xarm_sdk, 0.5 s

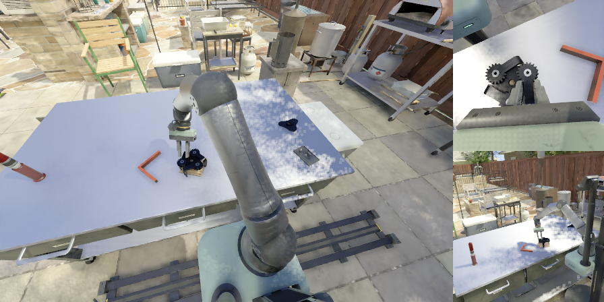R 469 230 83, -51 19 -84, 36 93 -1, 25. Base. Head -13 52. Camera 6 133 651, 60 -14 -78, -23 -97 0
arm.set_servo_cartesian([469.5, 230.1, 82.5, -179.4, -32.8, 158.4])
arm.set_gripper_position(196)
base.move(0.0, 0.0, 0.0)
head.move(-13.4, 51.7)

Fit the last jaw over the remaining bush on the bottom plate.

arm.set_servo_cartesian([469.6, 229.0, 100.9, -179.5, -32.8, 158.4])
base.move(0.0, 0.2, 0.0)
